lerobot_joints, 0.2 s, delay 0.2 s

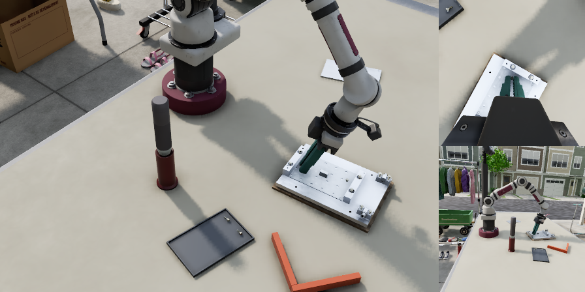R joints 5 51 87 -28 69 131, 385 -67 36, -30 -10 -95, -50 86 7, 6. Camera 716 -785 821, -45 57 -69, 77 63 1
{"j1.pos": 5.2, "j2.pos": 51.0, "j3.pos": 87.4, "j4.pos": -28.0, "j5.pos": 69.2, "j6.pos": 130.7, "grip.pos": 7}

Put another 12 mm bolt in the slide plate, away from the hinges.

{"j1.pos": 5.2, "j2.pos": 50.9, "j3.pos": 87.4, "j4.pos": -28.0, "j5.pos": 69.2, "j6.pos": 130.7, "grip.pos": 26}
